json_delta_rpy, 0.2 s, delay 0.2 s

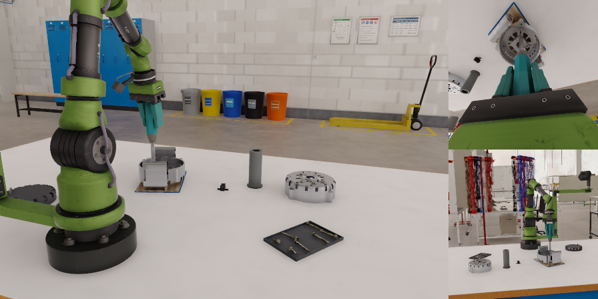R 382 79 192, 21 -4 -98, 19 98 0, 36. Camera -504 -452 383, 91 31 -26, 33 -94 1

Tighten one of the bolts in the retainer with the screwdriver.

{"arm": {"position": {"x": 0.6, "y": 0.3, "z": -1.4}, "grip": 0.00}}
